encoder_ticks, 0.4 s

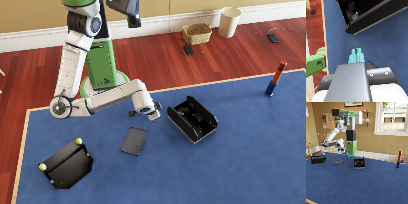R joints 40 48 -106 131 68 -84 -6, 564 267 862, -34 36 -87, 93 22 -28, 5. Torso joints 463. Base. Camera 1301 102 1819, -65 13 -75, 19 98 0
2498,2593,841,3540,2816,1090,1976,5,463,0,0,2048

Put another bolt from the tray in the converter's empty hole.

2390,2642,819,3579,2704,1110,1805,0,463,0,0,2048
